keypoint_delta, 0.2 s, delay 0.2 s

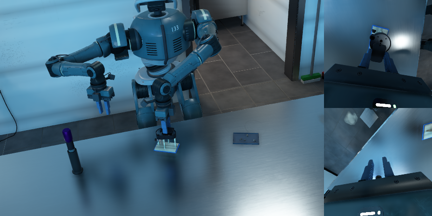R -359 958 1509, 0 100 0, 93 0 -36, 26. L -85 1021 1428, 0 100 1, 30 -1 95, 35. Base. Camera 1130, -6 54 84, 99 10 0

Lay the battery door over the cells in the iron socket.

R500500500500500500500500500 L501502501490501467510500532 B500500500
